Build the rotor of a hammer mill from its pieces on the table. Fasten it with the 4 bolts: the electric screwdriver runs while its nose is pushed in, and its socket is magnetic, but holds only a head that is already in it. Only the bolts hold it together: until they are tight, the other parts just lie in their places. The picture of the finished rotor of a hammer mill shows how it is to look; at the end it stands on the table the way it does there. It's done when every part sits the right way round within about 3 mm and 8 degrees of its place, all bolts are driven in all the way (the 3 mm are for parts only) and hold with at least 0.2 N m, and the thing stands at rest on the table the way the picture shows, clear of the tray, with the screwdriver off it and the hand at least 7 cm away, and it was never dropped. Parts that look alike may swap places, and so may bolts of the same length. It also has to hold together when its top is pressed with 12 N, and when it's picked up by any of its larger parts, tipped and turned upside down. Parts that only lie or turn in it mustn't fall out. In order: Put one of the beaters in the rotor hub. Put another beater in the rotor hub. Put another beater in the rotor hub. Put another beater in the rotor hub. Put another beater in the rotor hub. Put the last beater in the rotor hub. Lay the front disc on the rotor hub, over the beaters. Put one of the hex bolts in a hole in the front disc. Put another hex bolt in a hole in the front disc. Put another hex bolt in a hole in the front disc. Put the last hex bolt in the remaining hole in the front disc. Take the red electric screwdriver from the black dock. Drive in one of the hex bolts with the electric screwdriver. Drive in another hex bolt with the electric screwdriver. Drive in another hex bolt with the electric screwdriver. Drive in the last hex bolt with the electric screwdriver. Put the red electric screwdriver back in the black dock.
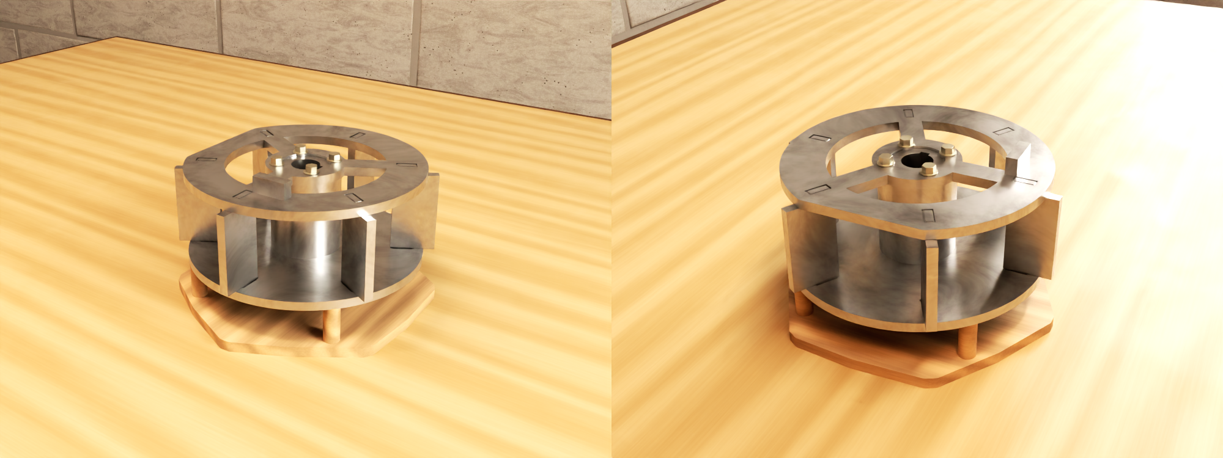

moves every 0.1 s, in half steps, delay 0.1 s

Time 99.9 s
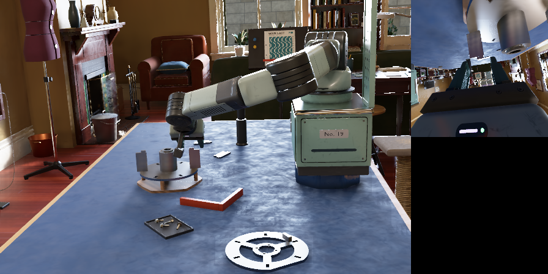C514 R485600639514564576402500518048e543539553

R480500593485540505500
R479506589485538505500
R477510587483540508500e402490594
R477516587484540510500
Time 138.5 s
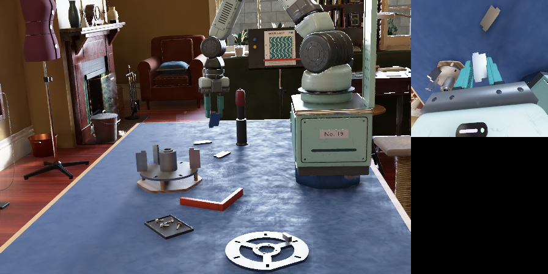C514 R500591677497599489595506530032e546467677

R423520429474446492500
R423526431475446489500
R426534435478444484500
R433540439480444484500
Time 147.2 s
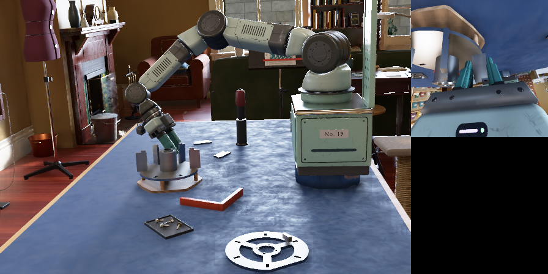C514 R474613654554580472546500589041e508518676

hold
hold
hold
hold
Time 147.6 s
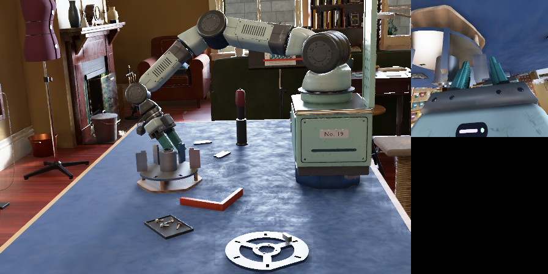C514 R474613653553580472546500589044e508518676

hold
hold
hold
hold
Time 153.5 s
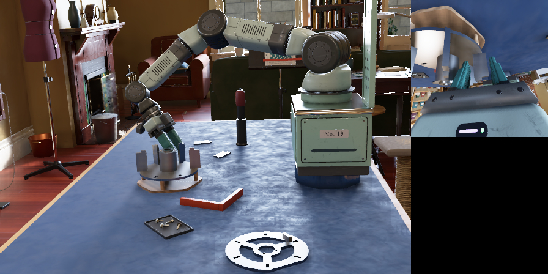C514 R473610654553580471548500588044e509516676

R476440532503532503500
R483458551505548505500
R493488567506556507504
R502510584508562506500
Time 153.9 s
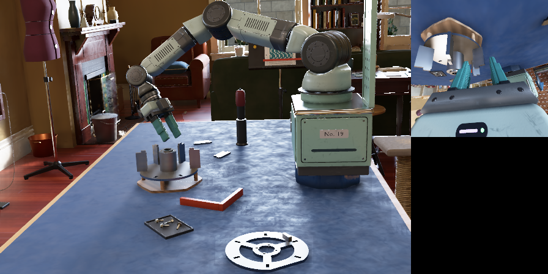C514 R469602664539583459572500569045e515510684

R507522593510564506500
R507526595510564506500
R507524593512562506500
R511524594511562504500
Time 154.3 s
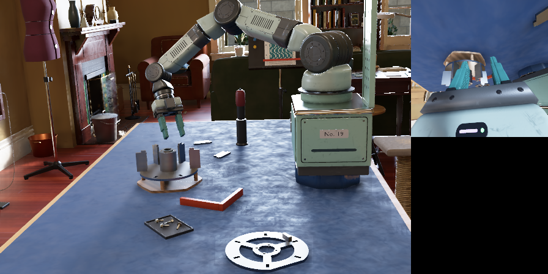C514 R470606683515587453595500531048e526508695

R513524593511562502500
R518520596512562499500
R519516602512564499500
R523512601512564499500
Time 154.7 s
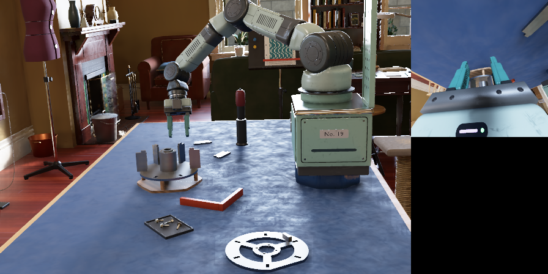C514 R473610703494591458599500486048e534506702

R528510598512564497500
R532508597511562495500
R537510598511560493500
R540512597511562493500
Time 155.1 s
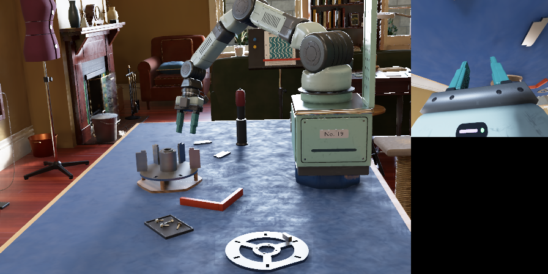C514 R479613724481594471583500444048e541504706

R544514593508562492500e512494506
R550520587508562492500
R548524577508558490500
R548528565506554490500
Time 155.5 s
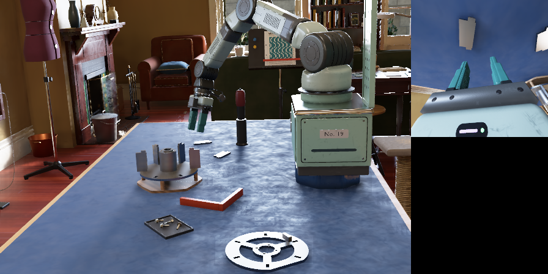C514 R488617742477596486551500414048e543504707

R541530552504546491500
R528526533503534493500
R516520517503524495500
R507510505502512498500
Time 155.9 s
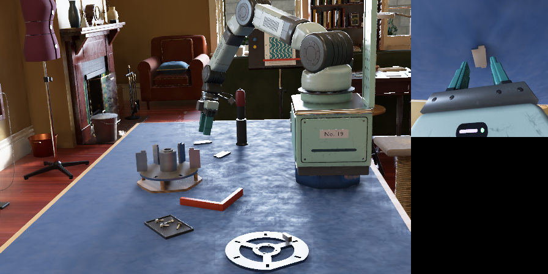C514 R495622750480598494526500404048e542507708

hold
hold
R500500500
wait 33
R500502500
R500510500
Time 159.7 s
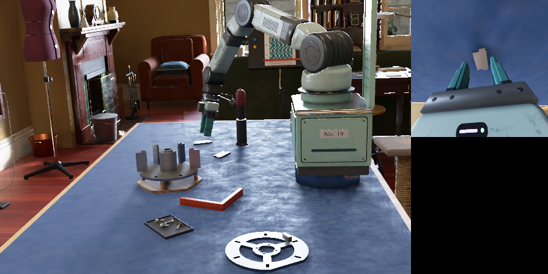C514 R495622750480598495525500403048e542507707

R500518500
R502526500
R502530500
R502528500
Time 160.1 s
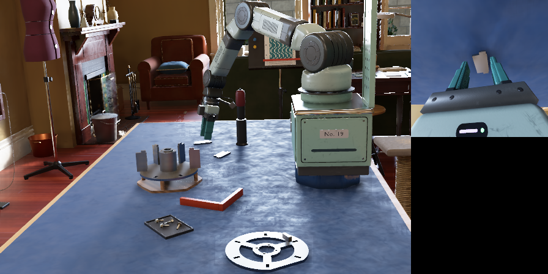C514 R495627750480598495525500403048e542510709

R500520500
R500512500
R500506498
hold
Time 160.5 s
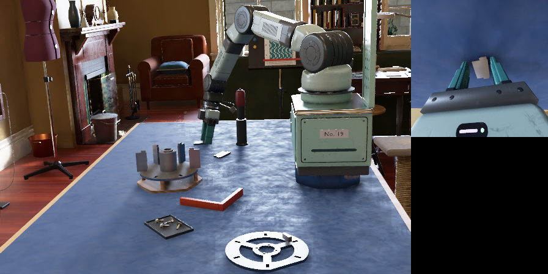C514 R495630750480598495525500403048e541513709

R500502498500500500460
R500502498500500500460
R500502498500500500460
R500502500500500500461
hold
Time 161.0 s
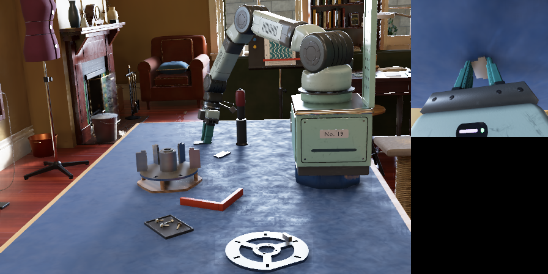C514 R495630750480598495525500403033e541512709

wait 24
R500498500
R500480498500498500500
R496458491500492498500
R491434477501480494500
R485422462502470489500
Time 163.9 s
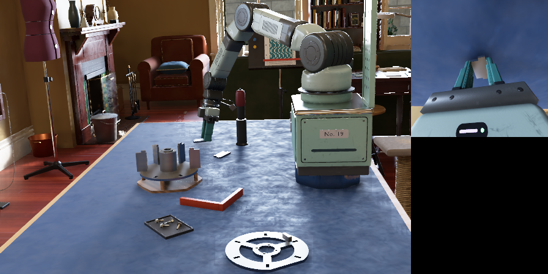C514 R495624748481598494529500404032e541507707

R478420448505462487500
R473426436505460485500
R470434429507460484500
R467440427507462486500
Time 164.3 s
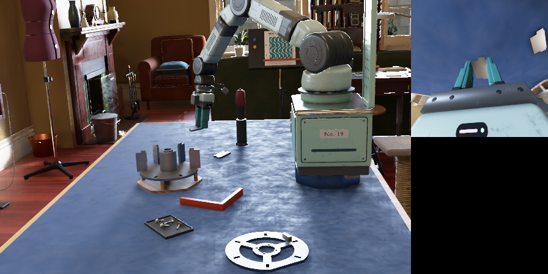C514 R490609737492600494553499415032e535493695

R464440424507462486500
R464440424510462488500
R466442422511460487500
R468448421511460487500
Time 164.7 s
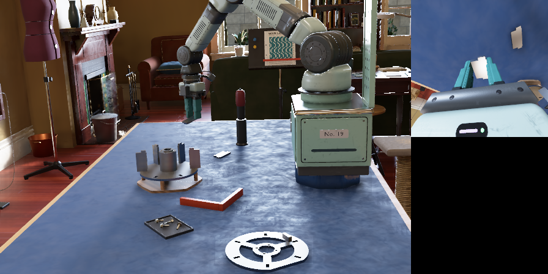C514 R484597721502600500574499433032e530483681

R469450417513458487500
R469454417516456488500e481462414
R470456414518452490500
R472460412522450489500
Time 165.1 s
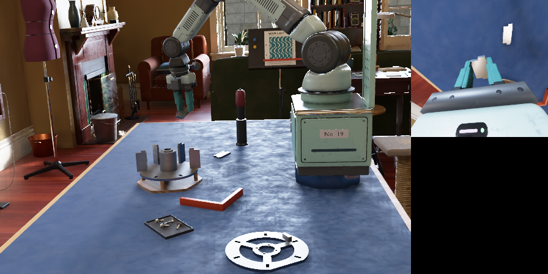C514 R478587704509599513591497459032e526474664

R472466412526448490500
R469472409529446491500
R473478410532446495500
R474484403533444499500
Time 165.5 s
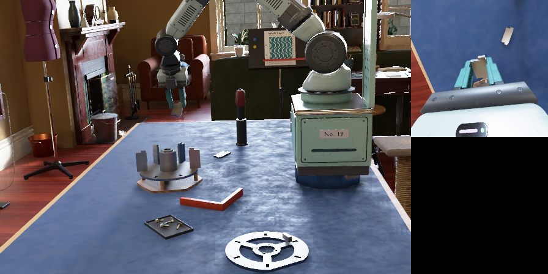C514 R472580685506594535600496495032e526469644

R476492403533446501500
R476498401533448503500
R474498405532452507500
R474496403531454509500
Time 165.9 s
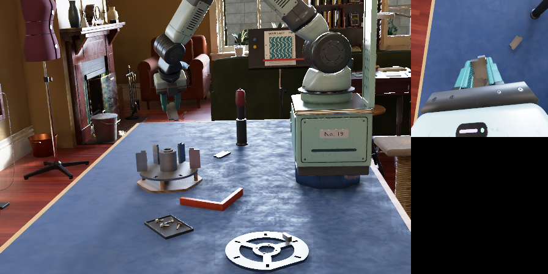C514 R467579666487583555595494531032e527468621

R474500401529456512500
R473508399528456514500
R473516399526456517500
R472524402524458517500
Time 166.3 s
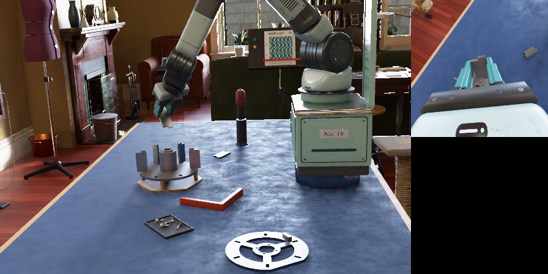C514 R462579645461568562581493559032e530473598

R473536406525458519500
R477548415523460521500
R480564420519462522500
R481574435515466521500
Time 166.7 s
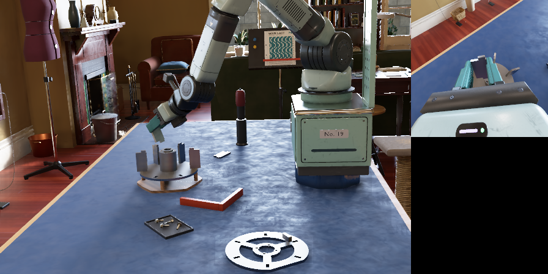C514 R457587626435550557562492578032e531488579

R484576456512474516500
R488568476509480512500
R493552489504488507500
R497534497501494506500
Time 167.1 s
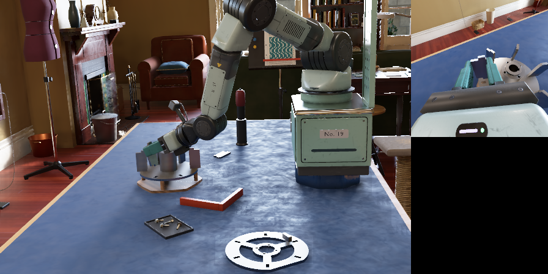C514 R454602618421538547548491587032e526505572

R498516500
hold
hold
hold
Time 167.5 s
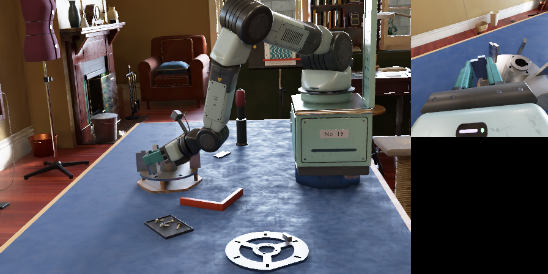C514 R454605618419537546547492588032e525508572

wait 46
R502502500
R504506499
R504508499
R502508498
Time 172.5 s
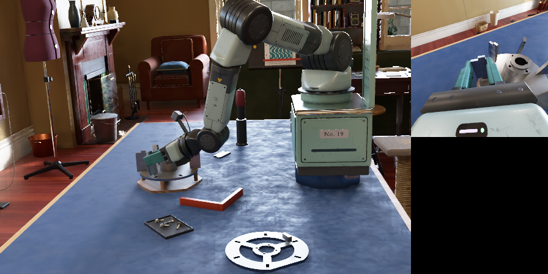C514 R455606618419537546547492588032e525508571

R500508498
R500506498
R498504498
hold
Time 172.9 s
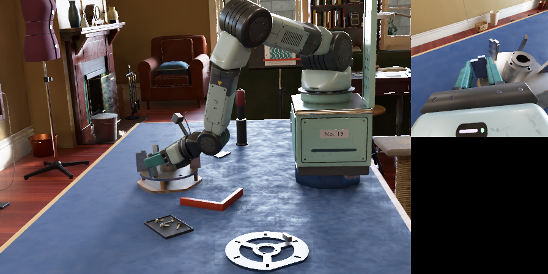C514 R454607617419537546547492588032e525510571

R498500498500498502500
R498500498499498506500
R502502498501498512500
R504502499502500516500
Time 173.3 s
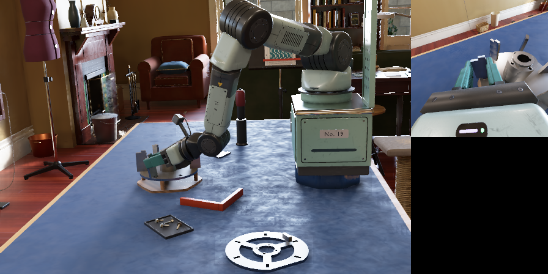C514 R455607617418534546546494588032e525511570

R508504500501500520500
R508504500501498520500
R508504500500498516500
R506502501501500512500
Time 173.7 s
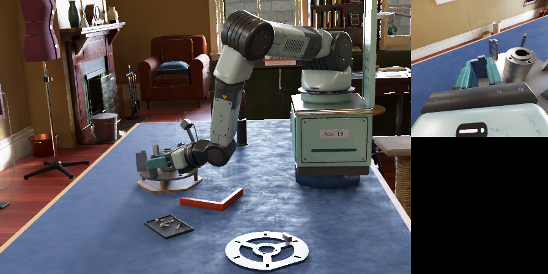C514 R456608617414523545546499589032e525519567

R504502499
hold
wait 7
R500500500500500500516
hold
